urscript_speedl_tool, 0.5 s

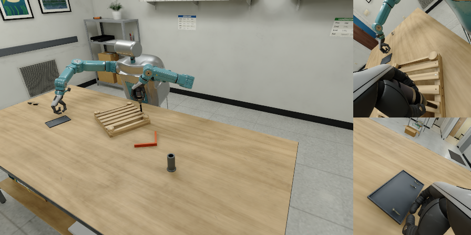R -863 735 1405, 28 96 -4, -61 15 -78, 0, tips 18 37 106, 19 57 108, 7 43 74. L -266 606 1358, 9 99 -6, 97 -10 -23, 25, tips 18 -27 123, 24 -67 124, 6 -67 123. Base. Camera 761, -1 49 87, 100 2 0

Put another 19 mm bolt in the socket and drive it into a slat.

speedl(in_tool([0.000, 0.000, 0.000, 0.00, 0.00, 0.00]), a=5) # right
rq_move(255) # right
set_thumb([0.000, 0.000, 0.000]) # right
set_index([0.000, 0.000, 0.000]) # right
set_middle([0.000, 0.000, 0.000]) # right
speedl(in_tool([0.001, -0.001, 0.002, 0.00, 0.00, 0.00]), a=5) # left
rq_move(230) # left
set_thumb([0.000, 0.000, 0.000]) # left
set_index([0.000, 0.000, 0.000]) # left
set_middle([0.000, 0.000, 0.000]) # left
set_base([0.000, 0.000, 0.000])
